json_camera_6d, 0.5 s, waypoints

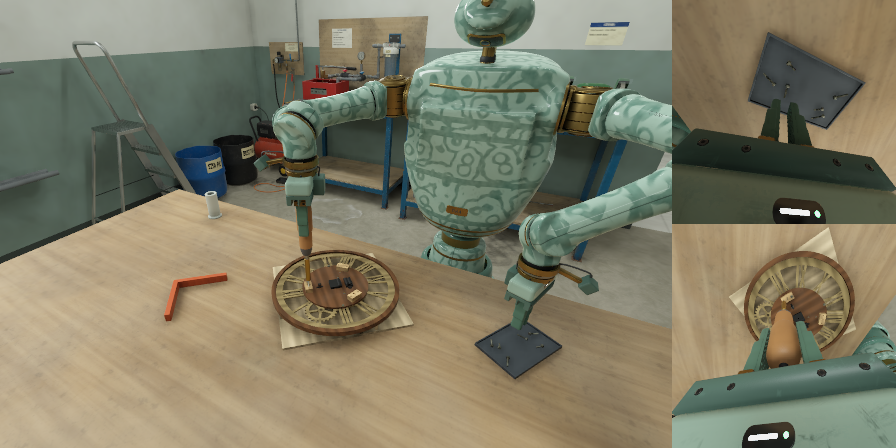R -66 3 749, 2 87 49, 7 -49 87, 35. L 384 201 731, 1 88 48, -76 31 -56, 12. Base. Camera 578, -1 -87 -49
{"right": {"position": [-0.066, 0.003, 0.749], "rotation": [-0.998, -0.018, 0.067, 0.068, -0.488, 0.870], "gripper": 0.035}, "left": {"position": [0.384, 0.201, 0.731], "rotation": [0.644, 0.362, -0.674, -0.765, 0.314, -0.562], "gripper": 0.012}, "base": [0.000, 0.000, 0.000]}

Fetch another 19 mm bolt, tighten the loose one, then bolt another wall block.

{"right": {"position": [-0.065, 0.010, 0.752], "rotation": [-0.998, -0.018, 0.067, 0.068, -0.487, 0.871], "gripper": 0.024}, "left": {"position": [0.384, 0.201, 0.731], "rotation": [0.644, 0.362, -0.674, -0.765, 0.314, -0.562], "gripper": 0.012}, "base": [0.000, 0.000, 0.000]}
